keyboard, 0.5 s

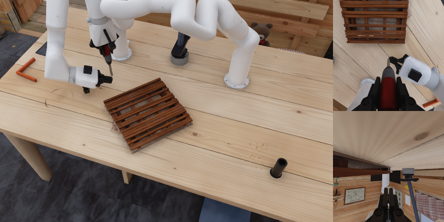R -298 1035 1020, 92 37 15, -16 0 99, 2. L -270 848 1021, 1 100 0, -86 1 -51, 32. Camera 1122, -1 78 62, 100 1 0

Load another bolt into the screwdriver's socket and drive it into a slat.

R> x2 L> f13 x32
